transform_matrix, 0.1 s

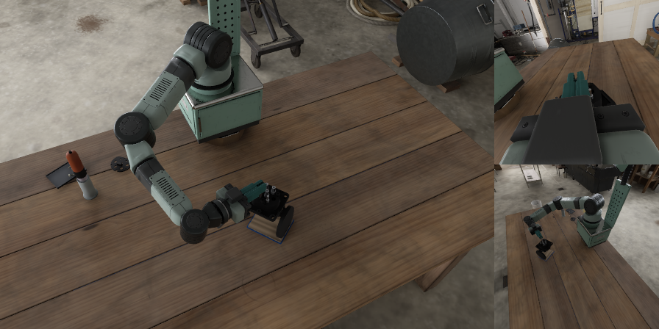R 450 -66 203, -22 97 -5, 98 22 0, 5. Camera 1028 -410 1113, -57 29 -77, 44 90 2
matrix: -0.014 0.976 -0.217 0.450 0.051 0.217 0.975 -0.066 0.999 0.002 -0.053 0.203; gripper: 0.005

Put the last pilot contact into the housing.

matrix: -0.006 0.976 -0.217 0.451 0.015 0.217 0.976 -0.068 1.000 0.003 -0.016 0.198; gripper: 0.000
